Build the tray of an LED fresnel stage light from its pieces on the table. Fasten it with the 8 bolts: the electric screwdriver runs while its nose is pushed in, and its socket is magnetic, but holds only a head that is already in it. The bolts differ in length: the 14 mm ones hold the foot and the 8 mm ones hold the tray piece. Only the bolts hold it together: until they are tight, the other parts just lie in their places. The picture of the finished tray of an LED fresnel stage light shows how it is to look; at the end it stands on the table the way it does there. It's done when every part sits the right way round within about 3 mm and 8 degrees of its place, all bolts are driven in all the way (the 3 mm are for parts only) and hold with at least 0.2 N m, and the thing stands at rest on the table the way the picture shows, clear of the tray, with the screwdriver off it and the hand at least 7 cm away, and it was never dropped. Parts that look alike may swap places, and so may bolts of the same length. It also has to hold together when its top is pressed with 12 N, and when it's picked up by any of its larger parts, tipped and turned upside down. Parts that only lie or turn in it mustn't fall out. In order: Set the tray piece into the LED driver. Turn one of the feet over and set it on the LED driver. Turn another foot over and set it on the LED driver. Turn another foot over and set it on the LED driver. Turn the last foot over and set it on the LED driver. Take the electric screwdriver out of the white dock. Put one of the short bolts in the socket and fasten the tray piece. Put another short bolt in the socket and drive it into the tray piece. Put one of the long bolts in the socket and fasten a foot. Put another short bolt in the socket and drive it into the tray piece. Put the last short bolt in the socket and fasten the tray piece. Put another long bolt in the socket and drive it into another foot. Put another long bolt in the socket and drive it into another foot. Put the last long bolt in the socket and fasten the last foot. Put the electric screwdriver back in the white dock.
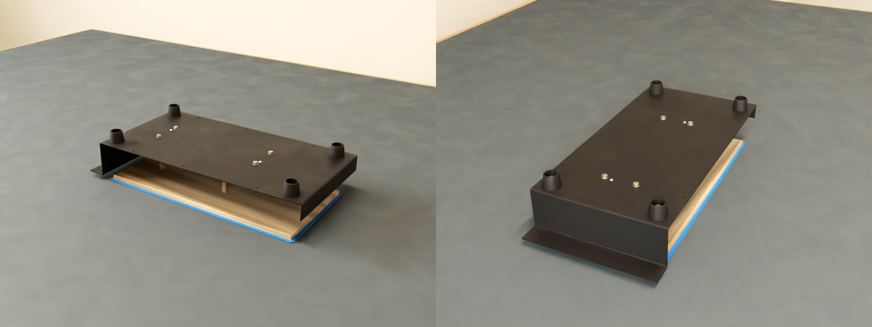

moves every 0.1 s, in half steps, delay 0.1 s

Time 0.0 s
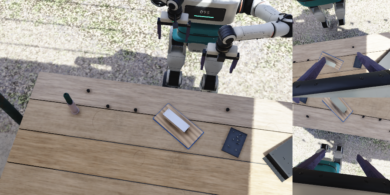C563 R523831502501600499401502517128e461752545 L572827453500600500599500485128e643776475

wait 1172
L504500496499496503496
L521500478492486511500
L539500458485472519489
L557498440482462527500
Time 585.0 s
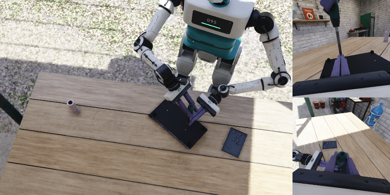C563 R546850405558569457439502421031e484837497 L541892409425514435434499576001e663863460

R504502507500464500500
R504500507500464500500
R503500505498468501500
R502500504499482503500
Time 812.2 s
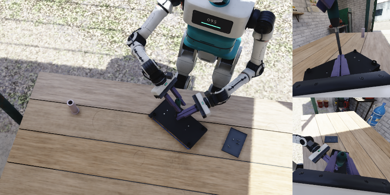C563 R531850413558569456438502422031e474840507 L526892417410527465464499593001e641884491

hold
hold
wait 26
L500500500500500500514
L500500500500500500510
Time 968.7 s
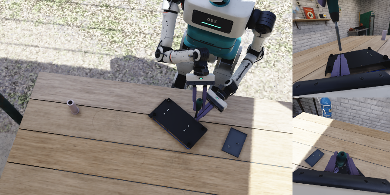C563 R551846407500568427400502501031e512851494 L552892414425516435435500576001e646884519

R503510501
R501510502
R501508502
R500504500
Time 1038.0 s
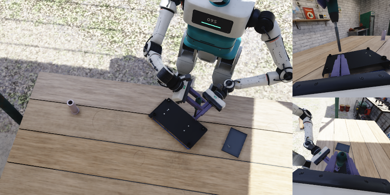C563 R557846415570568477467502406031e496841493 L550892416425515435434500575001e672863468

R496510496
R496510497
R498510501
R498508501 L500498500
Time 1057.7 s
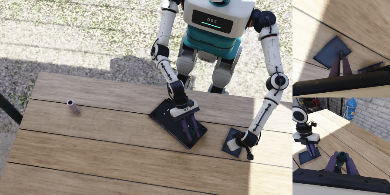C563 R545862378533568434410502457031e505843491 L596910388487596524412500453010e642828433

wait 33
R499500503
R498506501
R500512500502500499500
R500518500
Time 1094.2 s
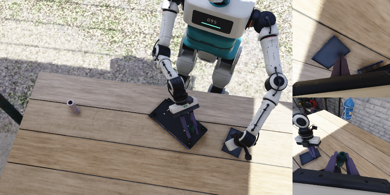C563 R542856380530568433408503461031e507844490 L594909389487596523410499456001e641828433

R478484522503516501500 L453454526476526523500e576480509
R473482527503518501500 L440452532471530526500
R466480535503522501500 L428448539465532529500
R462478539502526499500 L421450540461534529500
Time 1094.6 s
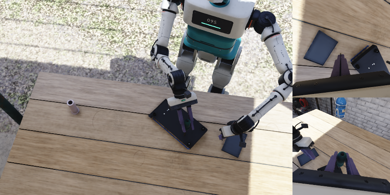C563 R535852387519570431403503476031e504847493 L581897395471596504406473481001e659824436

R462478539500526500500 L421454540459536525500
R462478539501524502500 L417464540455534522500
R463478541503524501500 L412470538453532522500
R463476541500526500500 L410480539451532518500
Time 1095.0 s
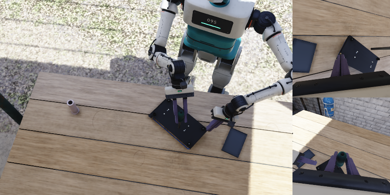C563 R528848394507570429400502493031e502849495 L565890403456589485410458513001e664824437

R461476542498526501500 L410486539447532515500
R463478541498524501500 L409496537445528512500
R464482540498524501500 L408502535445526510500
R468488539498524501500 L405508534444524508500
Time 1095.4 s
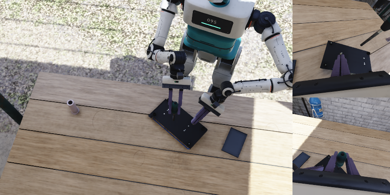C563 R520843403493569428401502512031e500851497 L546888410442573464421462549001e659829437

R471494537498522501500 L404510532443520506500
R477502530498516501500 L411510527444516504500
R484510522500510500500 L420512524449512501500
R490518512500506500500 L437510521458508501500
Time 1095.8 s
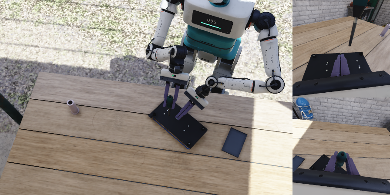C563 R513843411482568429404502526031e499854500 L523891418433550445432488573001e640845439

R495520507 L454508516469506500500
R497514504 L477506507482504500500
L492502502
hold
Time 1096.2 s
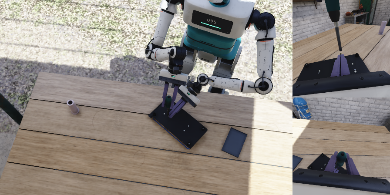C563 R512846412481568429404502527031e498856502 L517892420431541440434500575001e634850442

hold
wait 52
R504500503
R506500504
R506502504
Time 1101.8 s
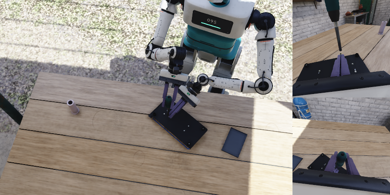C563 R513846412481568429404502527031e498856502 L517892420431542441434499575001e634849442

hold
hold
R500500500 L500498500
hold
hold
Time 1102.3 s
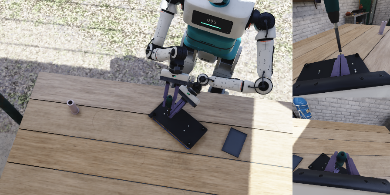C563 R513847412481568429404502527031e499857502 L517892420431542441434499575001e634849442

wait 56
R502500499
R502504499
R502508499
R500508500
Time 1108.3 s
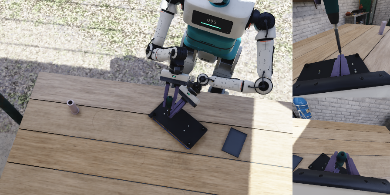C563 R514847412481568429404502527031e499857502 L517892420431542441434499575001e634849442

R500506500
R500504500
R503502501
hold
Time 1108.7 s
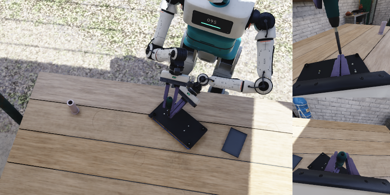C563 R514849412481568429404502527031e499858503 L517892420431542441434499575001e634849442

hold
hold
R500500500
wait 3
R500500500499498498500
R504500500499484498500
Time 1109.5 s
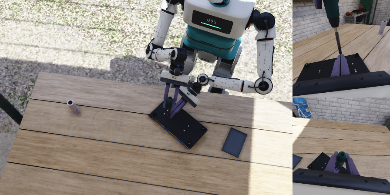C563 R514849412481568429404502527031e498858503 L517892420431542441434499575001e634849442

R508502498500470500500
R508502498500464500500
R509500500499464498500 L500500500
R509500500499464498500
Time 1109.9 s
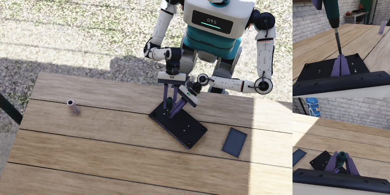C563 R515849412495568427400502509031e495859506 L517892420431542440434499575001e634849442

R510500502500464500490
R510500502499464498490
R509500500499464498490
R507500501499464498490
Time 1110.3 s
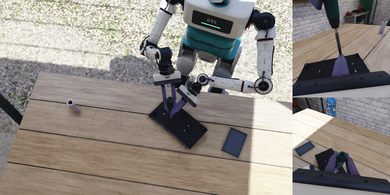C563 R517849412515568428402502482031e490858509 L517892420431542440434499575000e634849442

R508500503499464498500
R508500503500464500500
R509500504500464500500
R507500505500464500500
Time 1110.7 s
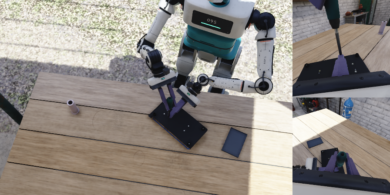C563 R519850413534568435411502455031e486856510 L517892420431542441435499576000e634849442

R507500505500464500500
R506500504500464500500
R507502505500464500500
R505502506500464500500
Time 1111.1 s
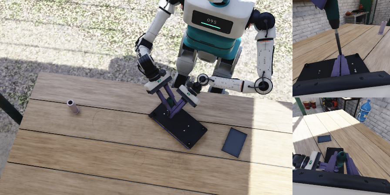C563 R521850414553568449429502430031e483851507 L517892420431542441434499575000e634849442

R505500506500466500500
R504500504500480500500
R501500502
hold
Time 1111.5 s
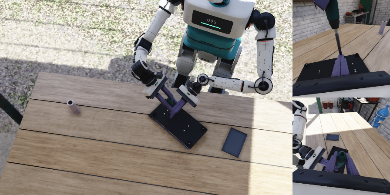C563 R522850415562568460444502417031e483848504 L517892420431542441434499575001e634849442

hold
Re492492506
hold
R501500502500500500500
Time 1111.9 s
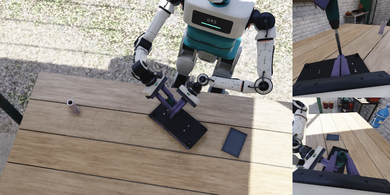C563 R522850415562567460444502417031e482846505 L517892420431542441434499576001e634849442

hold
R500500500
hold
hold
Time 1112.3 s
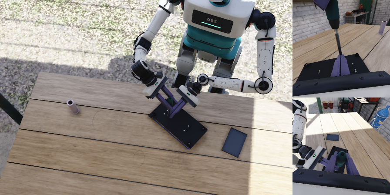C563 R522850415562567460444502417031e482847505 L517892420431542441434499575001e634849442

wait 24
L500500500500500500514
L500500500500500500510
hold
hold
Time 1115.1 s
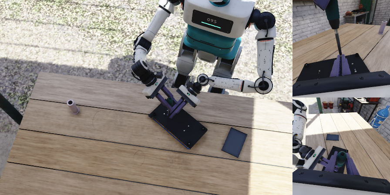C563 R522850415562568460444502417031e482847505 L517892420431542441434499575012e634849442

R498494501500502500500 L507496505500500500504
R490488503500508500500 L524486517
R479484506500514500500 L545474527500500500510
R467486510501520502500 L566462525
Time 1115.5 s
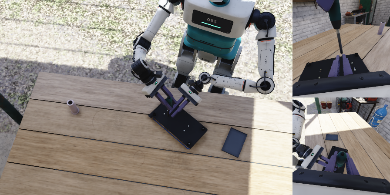C563 R521849416560568457441502420031e481847506 L520890422431542441434499576011e636848442

R459492512501528502500 L578452512500500500512
R451500514500534500500 L585448495
R447508515500536500500 L586450484500500500506
R450512516500534500500 L586450479
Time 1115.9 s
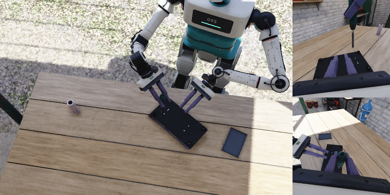C563 R509848419547568444422502438031e477851514 L540878423431542441435499576033e656840441

R458516514499530498500 L586450479500498500504
R468518512499522498500 L578450481
R478520509500516500500 L568454484500500500503
R486524507 L554466486
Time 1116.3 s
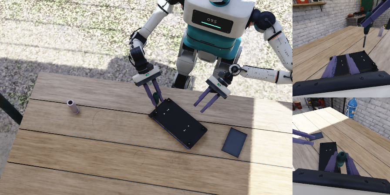C563 R502852421536567436412502453031e475856522 L557867419431542441434499575040e675829445

R493524504 L538478490
R496514502 L518490495
L505498497
hold
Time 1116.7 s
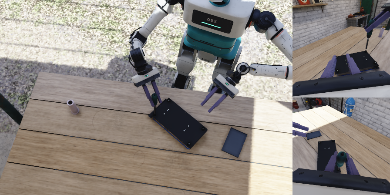C563 R501856422536568435412502453031e475858524 L562864418431542441434499576040e681825448

hold
L500500500
hold
hold
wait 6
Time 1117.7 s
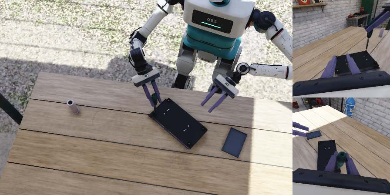C563 R501856422536568436412502453031e475858524 L562864418431542441434499575040e681825448

hold
hold
hold
hold
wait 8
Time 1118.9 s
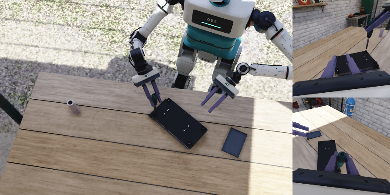C563 R501856422536568436412502453031e475858524 L562864418431542441434499575040e681825448

hold
hold
hold
hold
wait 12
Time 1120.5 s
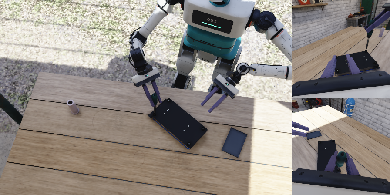C563 R501856422536568436412502453031e475858524 L562864418431542441434499575040e681825448

hold
hold
hold
hold
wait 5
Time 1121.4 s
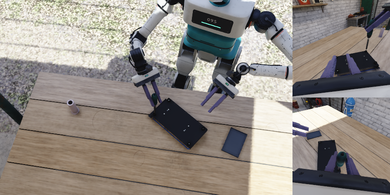C563 R501856422536568436412502453031e475858524 L562864418431542441434499575040e681825448

hold
hold
hold
hold
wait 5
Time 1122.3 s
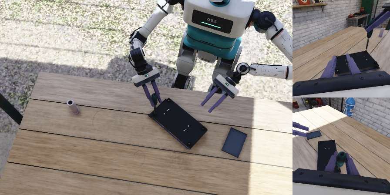C563 R501856422536568436412502453031e475858524 L562864418431542441434499575040e681825448

hold
hold
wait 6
R498502501
R498508501
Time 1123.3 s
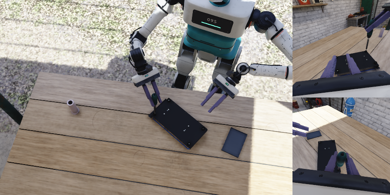C563 R501856422536568436412502453031e475858524 L562864418431542441434499575040e681825448

R498510501
R498508501
R498508501
R498508501
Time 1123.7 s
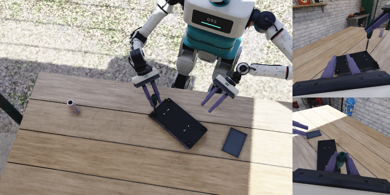C563 R500858422536568436412502453031e476859525 L562864418431542441434499575040e681825448

hold
R498502501
R500502500
hold
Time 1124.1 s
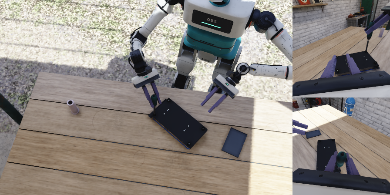C563 R500859422536568436412502453031e476859526 L562864418431542441434499575040e681825448

R503502501
R501502502
R501502502
R500502500
